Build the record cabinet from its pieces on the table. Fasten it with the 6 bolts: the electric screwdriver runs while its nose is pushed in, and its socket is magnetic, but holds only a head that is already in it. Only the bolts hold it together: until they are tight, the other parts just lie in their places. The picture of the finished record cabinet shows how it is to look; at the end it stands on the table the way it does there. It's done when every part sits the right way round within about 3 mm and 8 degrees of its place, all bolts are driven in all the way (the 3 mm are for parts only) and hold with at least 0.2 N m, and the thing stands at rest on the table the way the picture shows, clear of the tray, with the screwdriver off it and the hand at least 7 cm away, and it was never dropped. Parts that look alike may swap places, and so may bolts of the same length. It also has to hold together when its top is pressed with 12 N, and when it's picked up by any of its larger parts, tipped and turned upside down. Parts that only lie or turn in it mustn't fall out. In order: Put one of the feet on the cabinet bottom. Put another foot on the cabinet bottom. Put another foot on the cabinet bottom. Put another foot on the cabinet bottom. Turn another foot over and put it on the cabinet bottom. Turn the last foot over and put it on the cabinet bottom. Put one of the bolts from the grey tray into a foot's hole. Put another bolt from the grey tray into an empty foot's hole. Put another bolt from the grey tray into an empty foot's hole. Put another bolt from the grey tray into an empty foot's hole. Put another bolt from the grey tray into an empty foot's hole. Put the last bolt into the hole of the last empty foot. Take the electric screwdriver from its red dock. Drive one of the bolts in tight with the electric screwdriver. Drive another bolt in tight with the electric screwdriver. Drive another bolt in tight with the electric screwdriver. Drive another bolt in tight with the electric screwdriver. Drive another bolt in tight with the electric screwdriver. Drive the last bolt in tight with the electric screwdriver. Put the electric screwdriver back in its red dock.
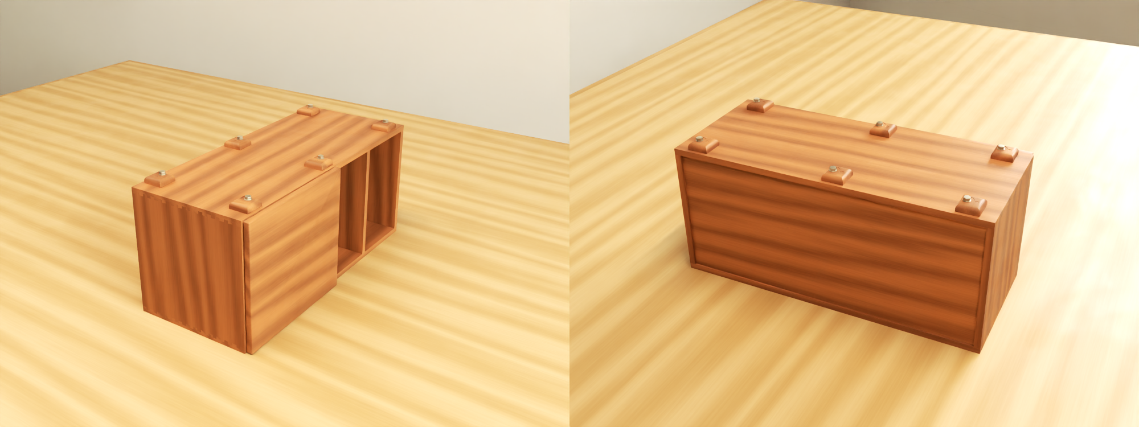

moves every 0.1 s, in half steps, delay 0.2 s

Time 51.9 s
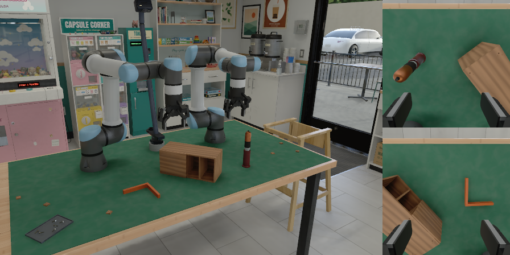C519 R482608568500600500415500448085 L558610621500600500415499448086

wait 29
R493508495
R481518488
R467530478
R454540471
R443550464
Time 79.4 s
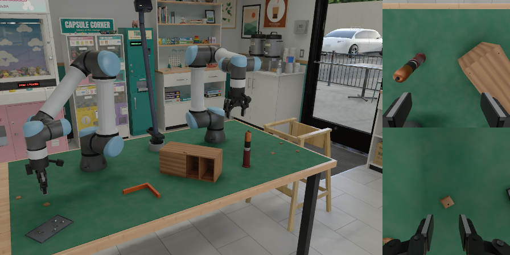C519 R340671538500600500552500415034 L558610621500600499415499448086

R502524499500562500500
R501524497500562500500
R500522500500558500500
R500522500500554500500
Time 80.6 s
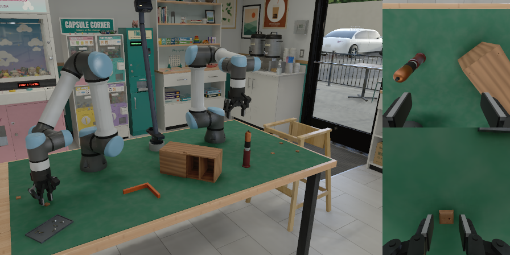C519 R340683538500600500457500410034 L558610621500600499415499448086

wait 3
R500504500
R498506501
R498508501
R500506500
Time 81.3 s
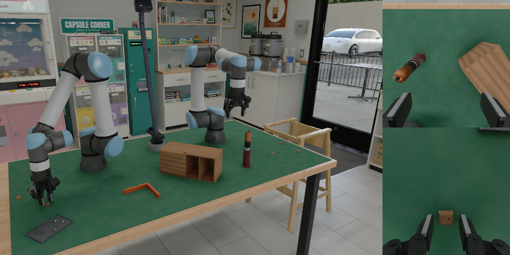C519 R340684538500600500458500409034 L558610621500600499415499448086

R500506500
R500506500
hold
R500504500
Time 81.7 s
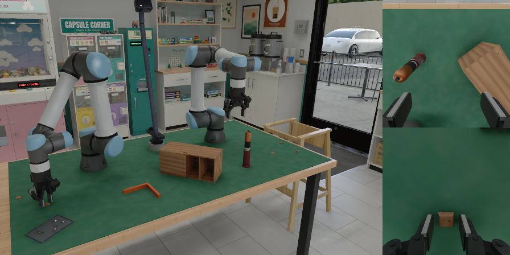C519 R340685538500600500458500409034 L558610621500600499415499448086

R500504500
R500504500
R500500500
hold
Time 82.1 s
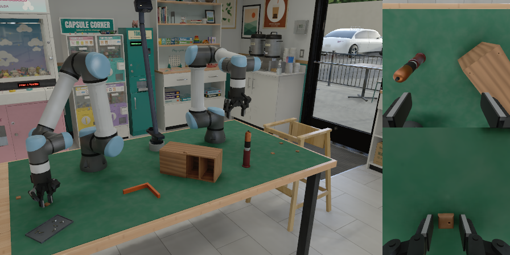C519 R340686538500600500458500409034 L558610621500600499415499448086

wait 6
R500500500500500500489
hold
hold
hold
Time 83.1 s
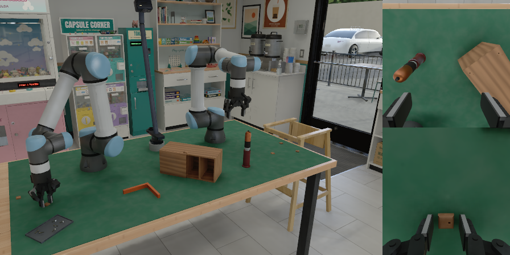C519 R340686538500600500458500409026 L558610621500600499415499448086

R500502500500498500497
hold
hold
hold
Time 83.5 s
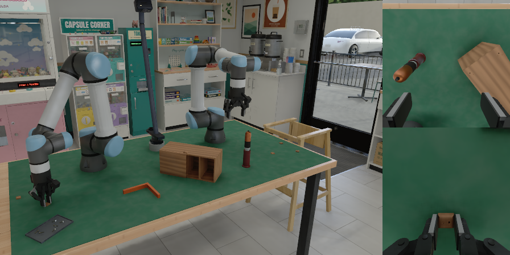C519 R340686538500600500458500409020 L558610621500600499415499448086

R500502500500502500493
hold
hold
R500502500500500500504
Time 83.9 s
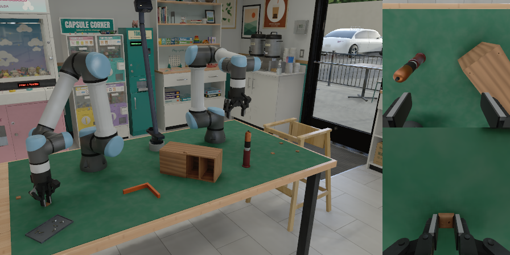C519 R340686538500600500458500409020 L558610621500600499415499448086

R500494500
R500482500
R507466505498496501500
R521452513500488500500
R540448526500480500500
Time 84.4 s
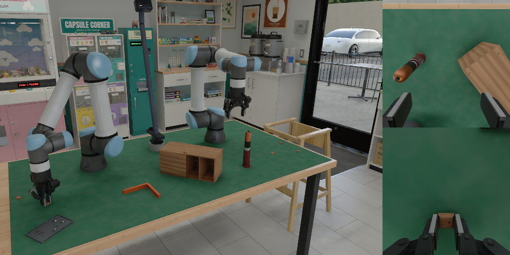C519 R340684538500600500458500409020 L558610621500600500415499448086

R559452540502474499500
R577458551502470499500
R582464555502470499500
R582464555502470499500
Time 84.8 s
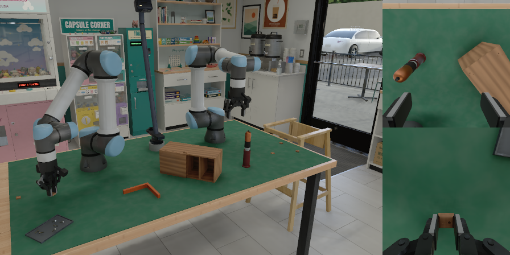C519 R348674544500600499471499404020 L558610621500600500415499448086

R584464556502468499500
R584468556502468499500
R584470556502468499500
R585470557502468499500
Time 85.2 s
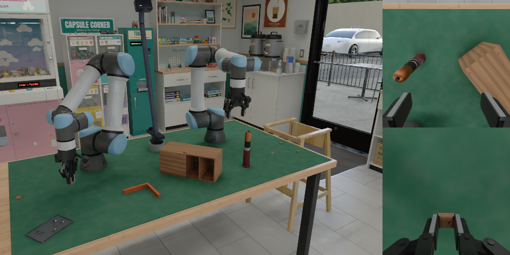C519 R366666555499600499493499400020 L558610621500600500415500448086

R585472557503468498500
R587472556502468496500
R587474556501468497500
R587474556501468497500
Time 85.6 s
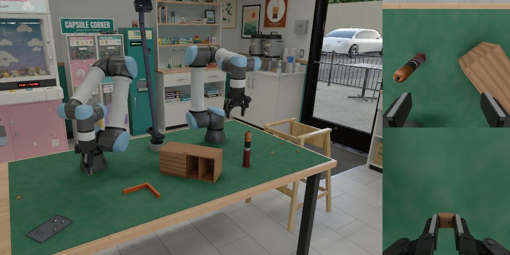C519 R385659567499600499517499401020 L558610621500600500415499448086

R587474556502468499500
R587476556503468498500
R587478556503468498500
R587478556501468497500
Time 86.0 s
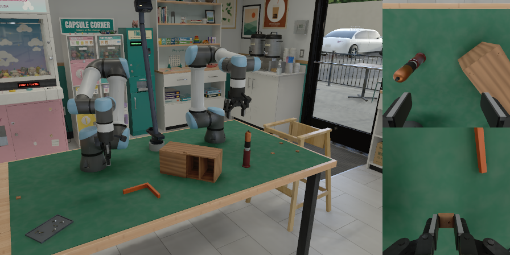C519 R403654580499600499540499408020 L558610621500600500415499448086

R588476558501468497500
R588478558501468497500
R589480555503468498500
R589480555503468498500
